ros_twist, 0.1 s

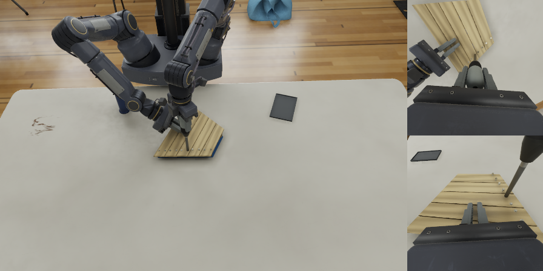R 473 68 48, 21 79 -57, 97 -25 0, 10. L 562 81 185, 0 0 -100, 82 58 0, 33. Base. Camera 1290 173 1011, -63 -2 -77, 1 100 -4

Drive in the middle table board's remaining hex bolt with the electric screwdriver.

right_twist: {linear: {x: 0.000, y: 0.000, z: 0.000}, angular: {x: 0.00, y: 0.00, z: 0.00}}
right_gripper: {position: 0.010}
left_twist: {linear: {x: 0.000, y: 0.000, z: 0.000}, angular: {x: 0.00, y: 0.00, z: 0.00}}
left_gripper: {position: 0.023}
cmd_vel: {linear: {x: 0.000, y: 0.000}, angular: {z: 0.00}}
